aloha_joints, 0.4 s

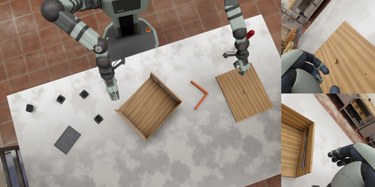R joints 148 22 40 106 45 -8 -11, 541 -149 280, 0 0 -100, 100 0 0, 81, tips 13 -10 103, 18 89 104, 3 89 105, -11 90 102. L joints 132 59 16 74 26 -7 -51, 556 556 125, 3 1 -100, -95 -32 -3, 15, tips 14 -20 90, 14 -58 92, 5 -37 62, -8 -34 56. Torso joints 680. Base. Camera 765 -65 1418, -15 3 -99, 22 98 0
[2.296, 1.036, 0.281, 1.286, 0.449, -0.117, -0.898, 0.18, 0.014, -0.020, 0.090, 0.014, -0.058, 0.092, 0.005, -0.037, 0.062, -0.008, -0.034, 0.056, 2.591, 0.378, 0.698, 1.858, 0.788, -0.148, -0.188, 1.00, 0.013, -0.010, 0.103, 0.018, 0.089, 0.104, 0.003, 0.089, 0.105, -0.011, 0.090, 0.102, 0.680, 0.000, 0.000, 0.000]

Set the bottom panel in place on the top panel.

[2.298, 1.033, 0.281, 1.290, 0.452, -0.114, -0.896, 0.18, 0.014, -0.020, 0.090, 0.014, -0.059, 0.092, 0.005, -0.037, 0.062, -0.008, -0.034, 0.056, 2.590, 0.383, 0.695, 1.858, 0.786, -0.147, -0.192, 1.00, 0.013, -0.010, 0.103, 0.018, 0.089, 0.104, 0.003, 0.089, 0.105, -0.011, 0.090, 0.102, 0.680, 0.008, 0.097, -0.101]
